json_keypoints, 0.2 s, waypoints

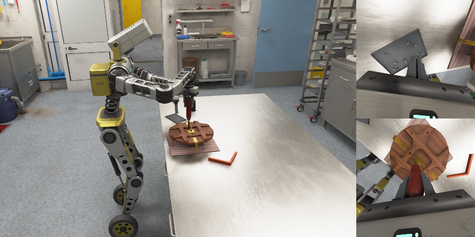R 452 -151 250, 1 0 -100, 87 -50 0, 31. L 411 184 64, 2 -33 -94, -13 -94 32, 2. Base. Camera 214 -1779 926, 10 90 -42, 99 -11 -1
{"right": {"points": [451.1, -150.7, 369.9, 429.6, -137.9, 249.8, 473.9, -163.3, 250.0]}, "left": {"points": [408.1, 223.6, 177.3, 409.6, 174.2, 67.4, 412.4, 194.6, 60.4]}, "base": [0.0, 0.0, 0.000]}

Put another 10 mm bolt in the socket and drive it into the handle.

{"right": {"points": [451.8, -151.2, 364.9, 443.2, -145.7, 244.9, 460.5, -155.7, 244.8]}, "left": {"points": [413.5, 219.0, 174.6, 412.6, 146.6, 78.5, 421.1, 162.0, 68.8]}}
